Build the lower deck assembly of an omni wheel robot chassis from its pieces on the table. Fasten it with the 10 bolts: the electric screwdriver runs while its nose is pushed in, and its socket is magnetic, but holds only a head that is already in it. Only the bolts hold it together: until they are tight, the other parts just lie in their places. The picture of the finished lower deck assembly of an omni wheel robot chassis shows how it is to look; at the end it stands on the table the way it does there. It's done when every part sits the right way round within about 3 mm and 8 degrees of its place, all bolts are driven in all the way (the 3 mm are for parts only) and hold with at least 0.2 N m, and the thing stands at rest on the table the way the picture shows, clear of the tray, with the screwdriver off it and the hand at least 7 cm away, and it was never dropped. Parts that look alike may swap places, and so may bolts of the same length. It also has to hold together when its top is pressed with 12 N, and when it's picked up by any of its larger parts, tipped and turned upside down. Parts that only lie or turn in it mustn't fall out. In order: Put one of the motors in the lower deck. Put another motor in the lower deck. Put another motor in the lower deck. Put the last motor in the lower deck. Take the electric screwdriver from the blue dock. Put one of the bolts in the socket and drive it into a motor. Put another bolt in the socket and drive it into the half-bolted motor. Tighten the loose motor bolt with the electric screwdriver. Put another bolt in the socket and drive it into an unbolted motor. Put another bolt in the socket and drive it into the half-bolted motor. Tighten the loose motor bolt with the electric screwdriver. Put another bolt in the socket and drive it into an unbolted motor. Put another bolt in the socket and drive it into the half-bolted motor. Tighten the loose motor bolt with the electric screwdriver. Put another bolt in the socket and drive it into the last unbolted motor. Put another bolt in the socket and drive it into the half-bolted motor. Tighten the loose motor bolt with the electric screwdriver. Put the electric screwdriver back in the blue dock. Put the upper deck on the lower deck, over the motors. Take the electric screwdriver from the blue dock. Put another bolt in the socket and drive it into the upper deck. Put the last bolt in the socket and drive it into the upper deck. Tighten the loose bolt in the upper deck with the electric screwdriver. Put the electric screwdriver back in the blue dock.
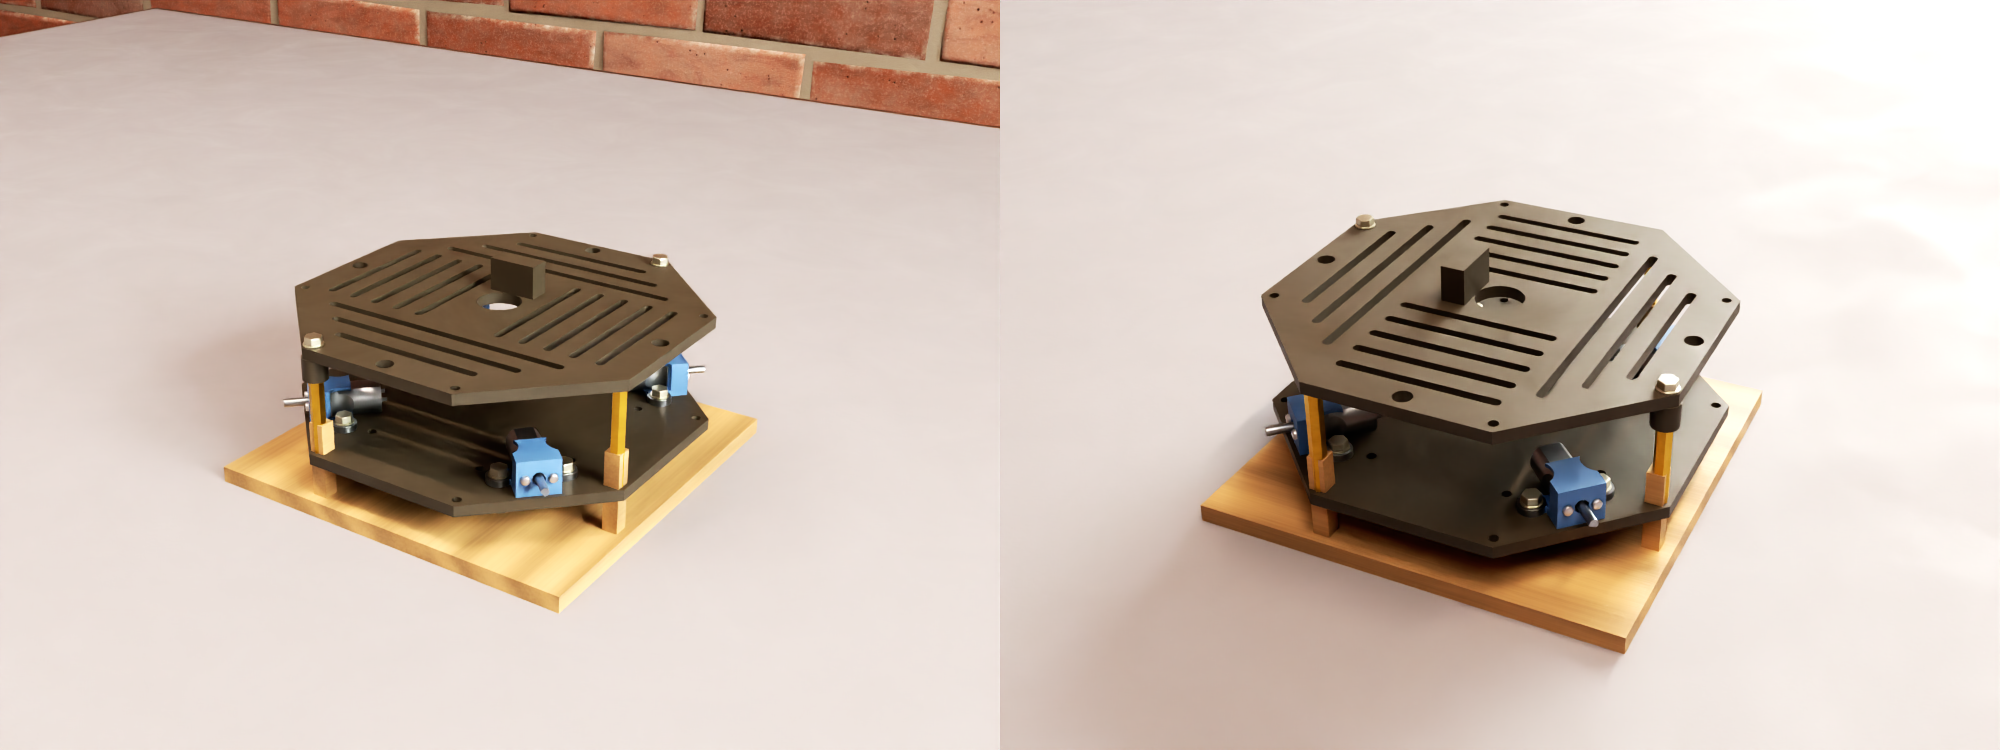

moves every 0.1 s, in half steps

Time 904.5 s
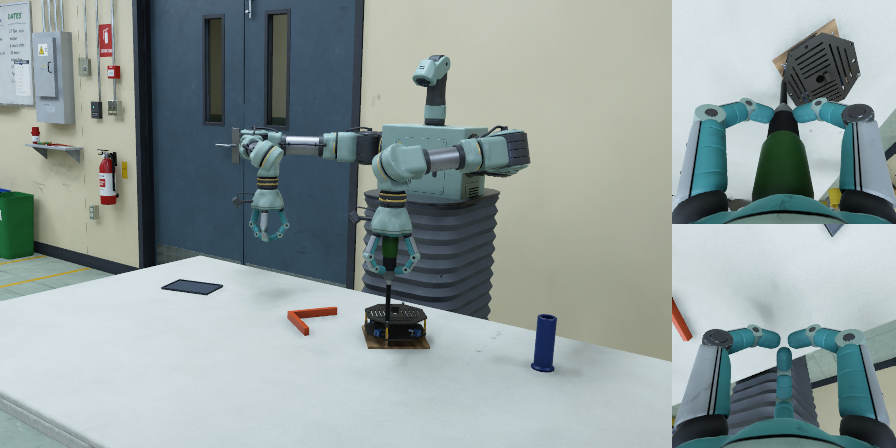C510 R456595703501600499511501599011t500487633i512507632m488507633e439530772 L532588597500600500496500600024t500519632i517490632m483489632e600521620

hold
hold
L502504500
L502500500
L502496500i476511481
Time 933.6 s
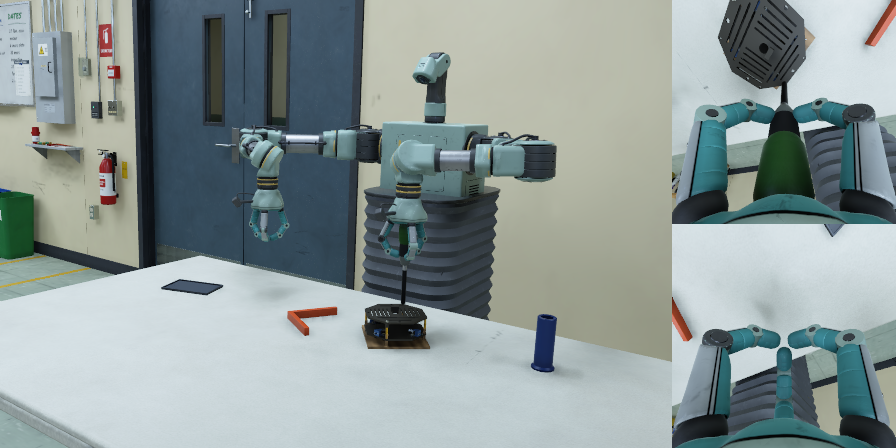C510 R456595703501600499511501599011t500487633i512507632m488507633e439530772 L545587630500600499407500536024t500520631i516489632m481492633e615525618

Lt500501500i501500500m499500500
Lt500502500i501499500m499499500
hold
hold
Lt500500499
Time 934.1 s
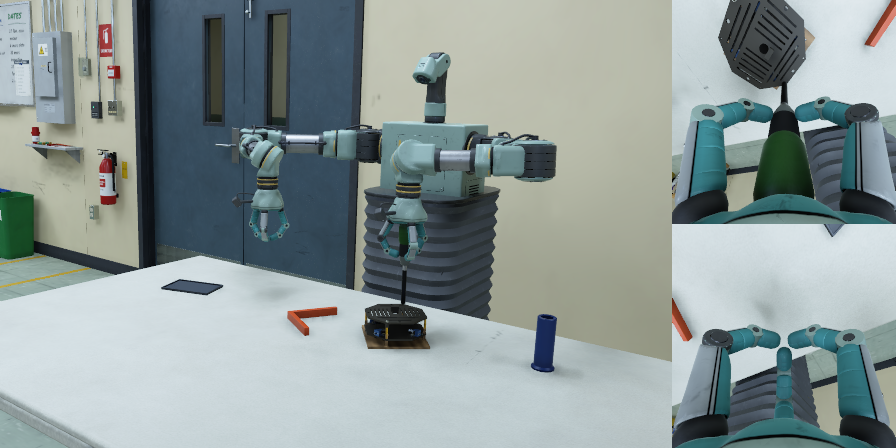C510 R456595703501600499511501599011t500487633i512507632m488507633e439530772 L545587630500600499407500536029t500522632i518488633m479491633e615525618

L504504501m501500499
Li499501499
hold
hold
hold
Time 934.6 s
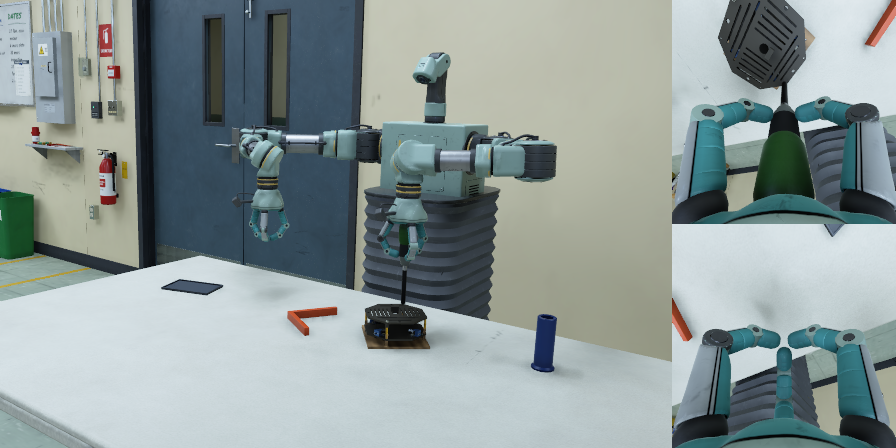C510 R456595703501600499511501599011t500487633i512507632m488507633e439530772 L545587629500600499407500536029t500522631i518488632m479491633e615525618

Lm501501499
hold
hold
Lt500503500i503498499m498498500
Lt500505501i505498499m498497500
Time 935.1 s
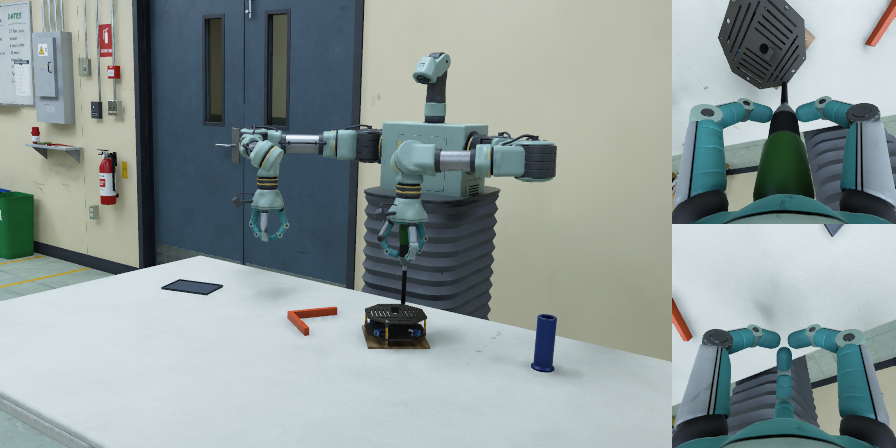C510 R456595703501600499511501599011t500487633i512507632m488507633e439530772 L545587629500600499407500536031t500524631i519488632m478491633e615525618

Lt500504502m499496500
Lt500501501i503500501
hold
hold
hold
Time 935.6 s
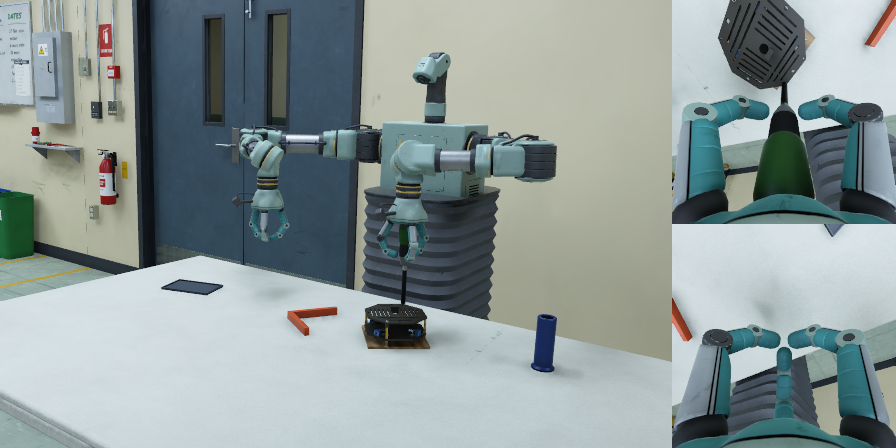C510 R456595703501600499511501599011t500487633i512507632m488507633e439530772 L545587629500600499407500536036t500526632i523487632m477487633e615525618

hold
Lt500496500i497501500m503501500
Lt500494500i491505500m509505500
hold
Lt500497500i496503500m500500499
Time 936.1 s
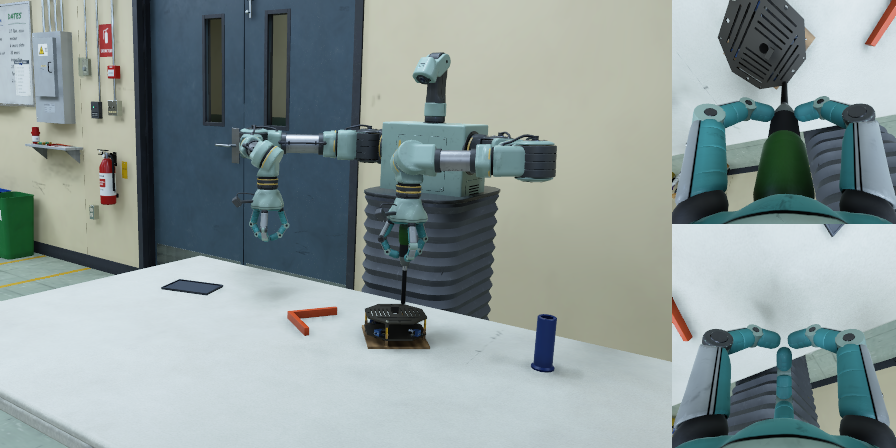C510 R456595703501600499511501599011t500487633i512507632m488507633e439530772 L545587630500600499407500536027t500521633i518490633m481489634e615525618

L502502500t500499498i497502497m505503496
Lt500491494i487507490m515509489
Lt500485489i479512481m524514481
Lt500483488i477513479m525515478
Lt500484489i477513480m525514479
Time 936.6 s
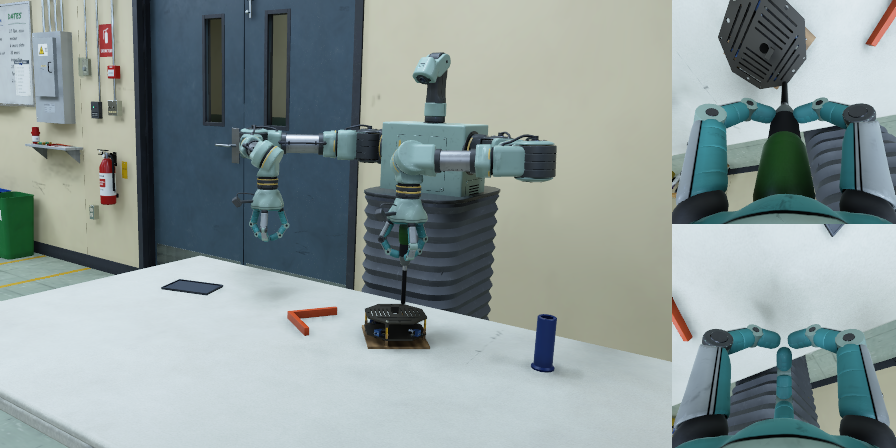C510 R456595703501600499511501599011t500487633i512507632m488507633e439530772 L545588629500600499407500536024t500520631i516491631m482490632e615525618

hold
hold
hold
Lm524515480
L502504502
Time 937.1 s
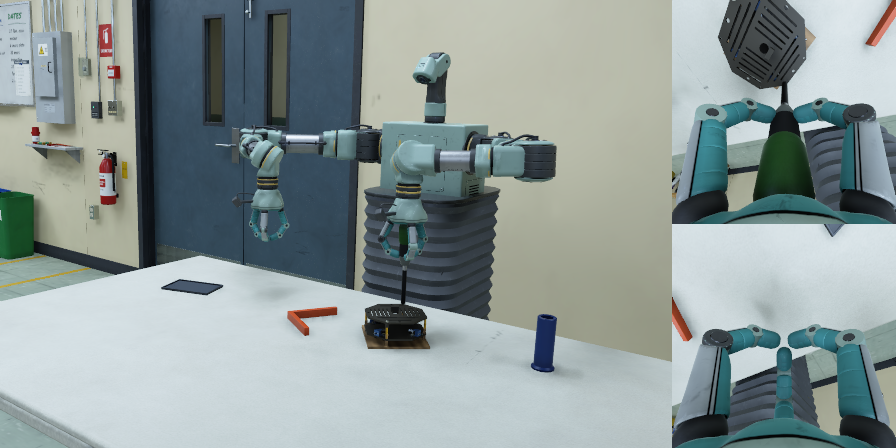C510 R456595703501600499511501599011t500487633i512507632m488507633e439530772 L545588629500600499407500536024t500520631i516491631m482489632e615525618

L502508502
L502512502
L502516502
L502518500
L502518500
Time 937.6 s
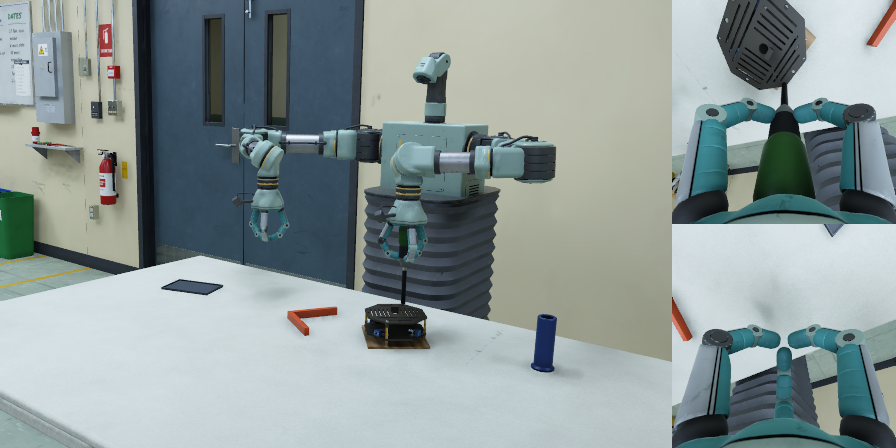C510 R456594703501600499511501599011t500487633i512507632m488507633e439530772 L545589630500600499407500535024t500519631i516491631m482489632e614526617

hold
L502518500500500500500
Lt500485490
Lm524514480
L504518503
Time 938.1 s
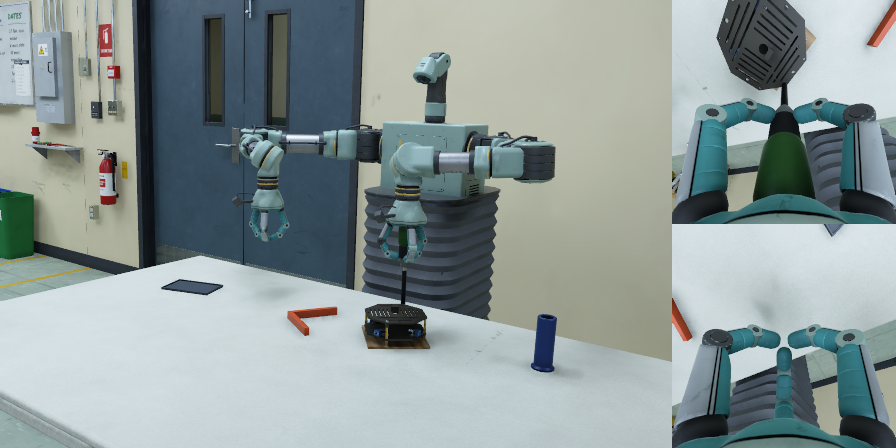C510 R456594703501600499511501599011t500487633i512507632m488507633e439530772 L545589630500600499406501535024t500519631i516490631m482489632e614526618

hold
hold
hold
hold
L502518500
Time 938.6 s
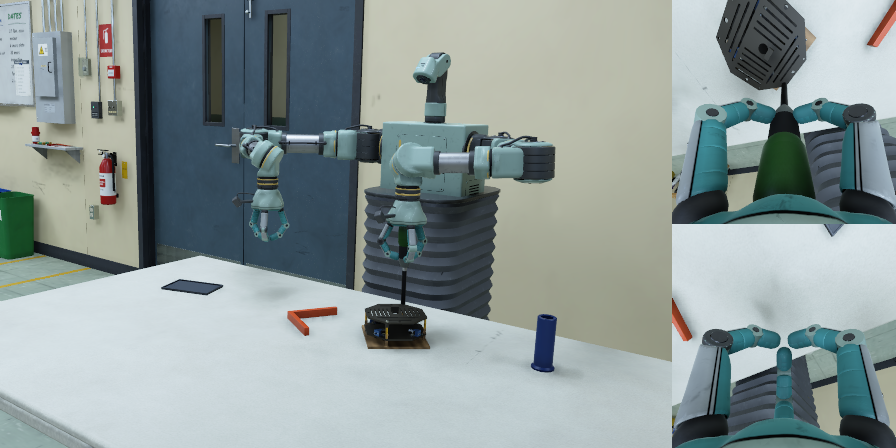C510 R456595703501600499511501599011t500487633i512507632m488507633e439530772 L545589630500600499406501535024t500519631i516490631m482489632e614526618

hold
hold
hold
hold
L504518501
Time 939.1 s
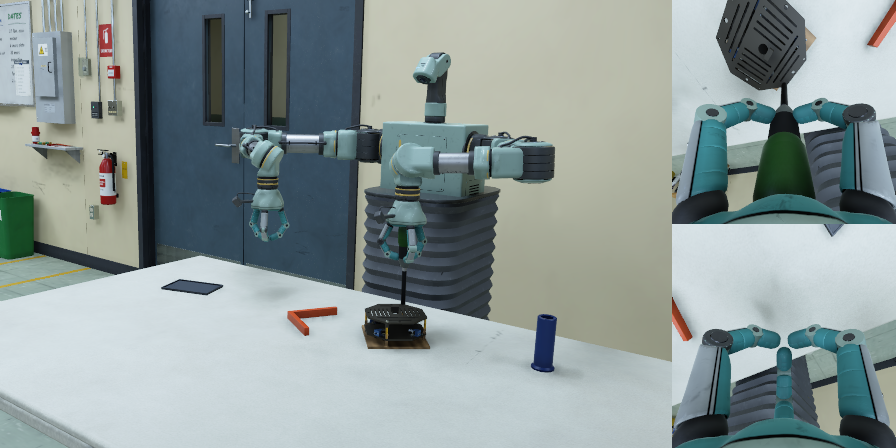C510 R456594703501600499511501599011t500487633i512507632m488507633e439530772 L545589630500600499406501535024t500519631i515489631m481491632e614526618

hold
Lt500484490
hold
hold
L506518501
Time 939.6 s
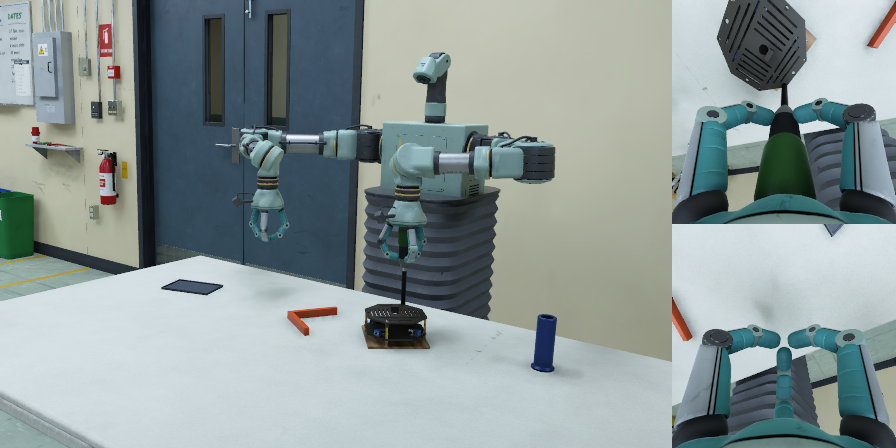C510 R456594703501600499511501599011t500487633i512507632m488507633e439530772 L545589630500600498406500535024t500519631i514488631m480491632e614526618

hold
hold
hold
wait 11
L504516503
L504512501
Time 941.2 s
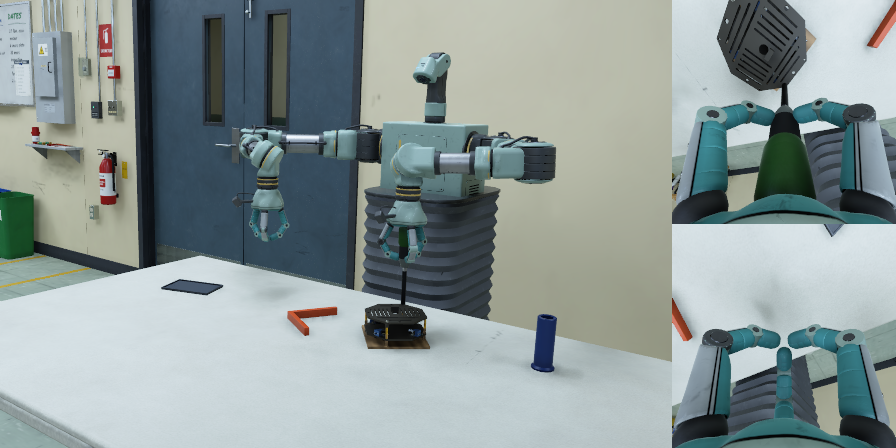C510 R456594703501600499511501599011t500487633i512507632m488507633e439530772 L545589629500600499406500535024t500519631i514488631m480491632e614526617

L504506503
L504500503
L504498503
L504496503t500484489
hold
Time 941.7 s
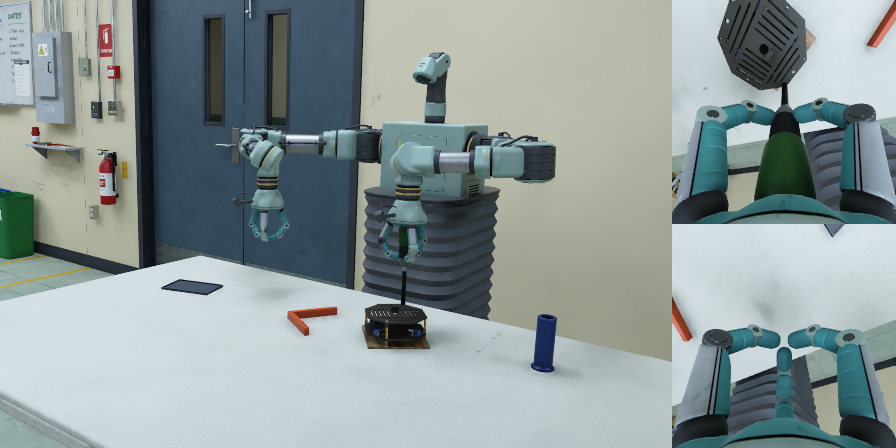C510 R456595703501600499511500599011t500487633i512507632m488507633e439530772 L545589629500600499406500535024t500520631i514489631m480491632e614526618

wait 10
Li479514481
hold
Lm526513480
hold
hold
hold
hold
hold
hold
hold
hold
Lm525513479
hold
hold
hold
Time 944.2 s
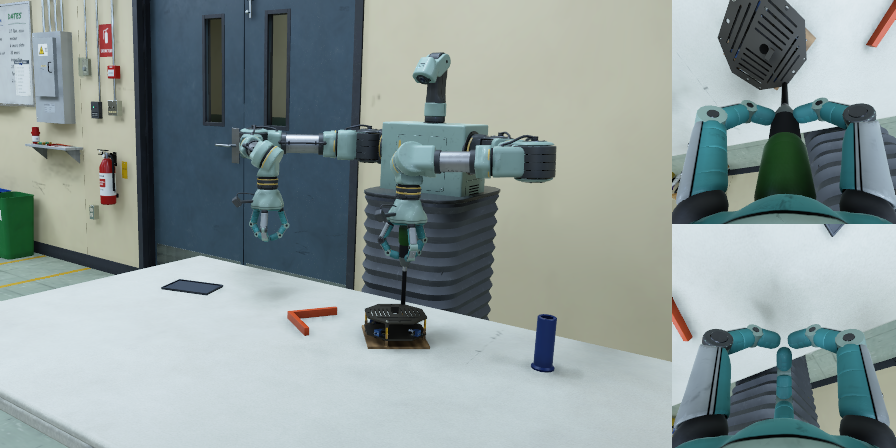C510 R456595703501600499511501599011t500487633i512507632m488507633e439530772 L545588630500600499406500535024t500520631i514489631m480491632e615526618

hold
hold
hold
hold
hold
hold
hold
hold
hold
Li479513481
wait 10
Lm525514480
hold
hold
hold
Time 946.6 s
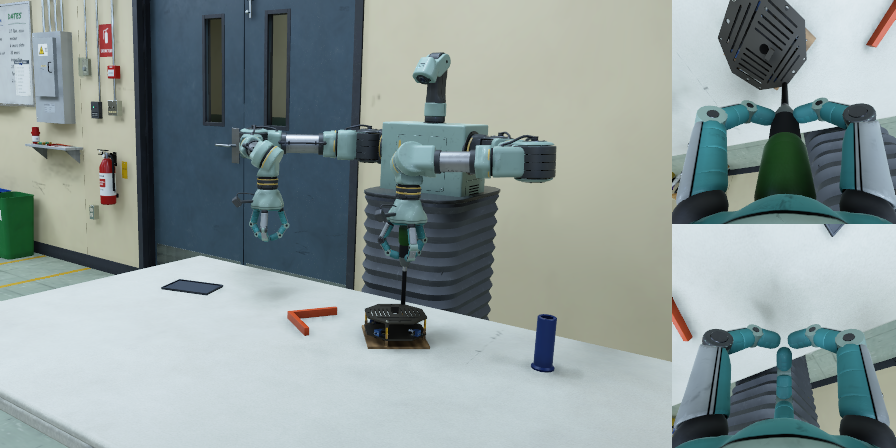C510 R456595703501600499511501599011t500487633i512507632m488507633e439530772 L545588629500600499407500535024t500520631i514489631m480492632e615526618

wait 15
L504502501502500502500
L511500498505500507500
L518500493510500514500i479513481
L531502485516500525500
L540506479522500535500
